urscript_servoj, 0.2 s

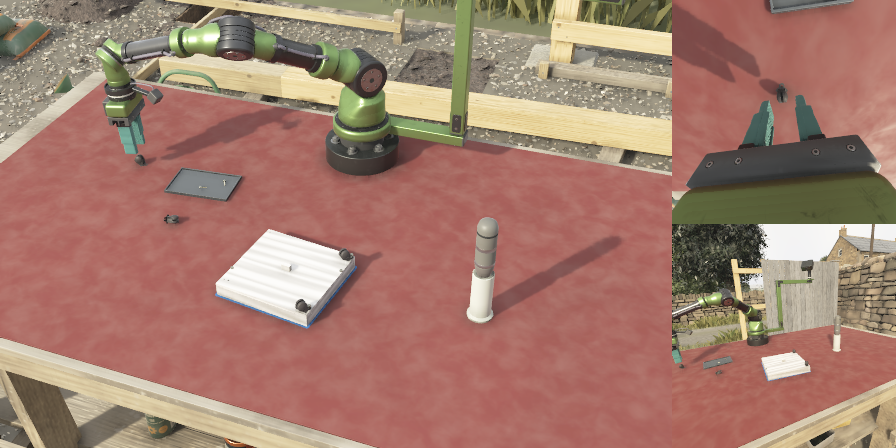R joints 39 60 -54 71 21 89 -39, 205 -478 56, 0 6 -100, 99 17 1, 33. Camera 1655 613 1116, -74 -31 -60, -37 93 -2
servoj([0.6780, 1.0524, -0.9467, 1.2443, 0.3695, 1.5588, -0.6833])
rq_move(165)

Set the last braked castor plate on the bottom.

servoj([0.6773, 1.0533, -0.9465, 1.2458, 0.3717, 1.5554, -0.6826])
rq_move(182)
